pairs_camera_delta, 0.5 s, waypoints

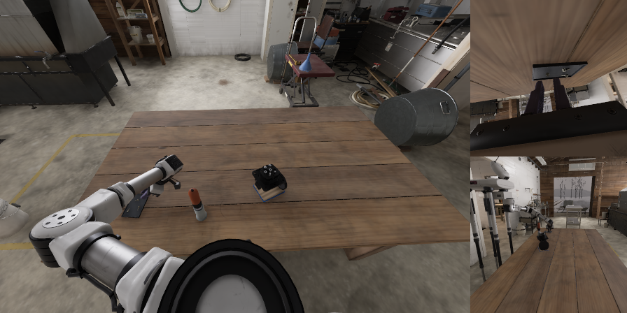R -407 169 753, -71 60 36, 28 72 -64, 18. Base. Camera 1479, 0 -67 -75

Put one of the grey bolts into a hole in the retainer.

position x=-36 y=+17 z=+7 rotation rx=+0.0 ry=-0.3 rz=-0.4 grip=-4
